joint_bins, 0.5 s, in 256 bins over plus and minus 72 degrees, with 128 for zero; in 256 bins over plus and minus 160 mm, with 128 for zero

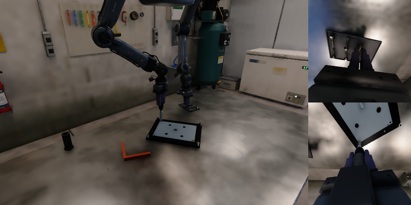R joints -17 29 -70 96 14 -62 48, 50 -93 156, 0 0 -100, 22 -98 0, 32. L joints -36 7 -20 62 15 -26 94, -17 242 24, 2 12 -99, -98 18 0, 11. Torso joints 774. Base. Camera 814 -782 608, -70 58 -40, 64 77 -1

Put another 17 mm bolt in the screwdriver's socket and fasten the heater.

128 128 127 128 129 128 128 59 130 127 129 124 127 130 129 0 128 128 128 128
